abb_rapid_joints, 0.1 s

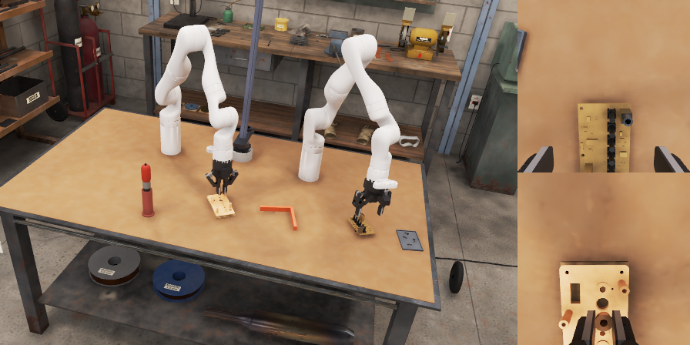R joints 45 40 -3 98 2 42 -15, 389 21 70, 0 1 -100, -55 83 1, 14. L joints -33 30 12 114 -18 34 30, 387 598 93, 10 0 -99, 47 -88 5, 83. Camera 1915 461 1125, -84 -16 -52, -23 97 8
T_ROB_R: MoveAbsJ [44.7,39.7,-2.8,97.7,2.4,42.4,-15.0], vmax, fine, tool0;
T_ROB_R: g_MoveTo 14.5;
T_ROB_L: MoveAbsJ [-33.3,29.9,12.4,113.5,-18.2,34.2,30.1], vmax, fine, tool0;
T_ROB_L: g_MoveTo 82.5;

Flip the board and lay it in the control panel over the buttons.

T_ROB_R: MoveAbsJ [44.7,39.9,-2.8,97.8,2.4,42.2,-15.0], vmax, fine, tool0;
T_ROB_R: g_MoveTo 7.6;
T_ROB_L: MoveAbsJ [-33.4,30.2,12.2,113.6,-18.4,33.8,30.3], vmax, fine, tool0;
